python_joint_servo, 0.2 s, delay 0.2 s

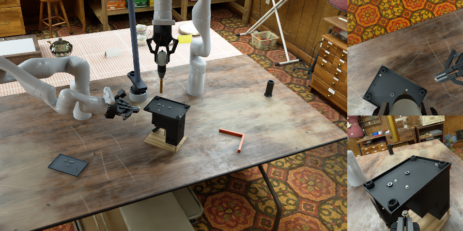R joints -62 71 -80 116 3 43 76, 406 -170 225, -8 92 -39, 98 -1 -22, 2. L joints 47 16 -9 63 13 86 146, 406 -42 457, 29 -11 -95, -34 -94 0, 36. Camera 1738 -633 1211, -73 36 -58, 41 91 5
right.servo_j([-1.084, 1.238, -1.399, 2.016, 0.044, 0.750, 1.330])
right.gripper.move(0.002)
left.servo_j([0.815, 0.288, -0.160, 1.092, 0.223, 1.507, 2.544])
left.gripper.move(0.036)

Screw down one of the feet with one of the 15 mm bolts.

right.servo_j([-0.979, 1.406, -1.409, 2.105, -0.097, 0.525, 1.270])
right.gripper.move(0.000)
left.servo_j([0.815, 0.288, -0.160, 1.089, 0.223, 1.511, 2.544])
left.gripper.move(0.000)
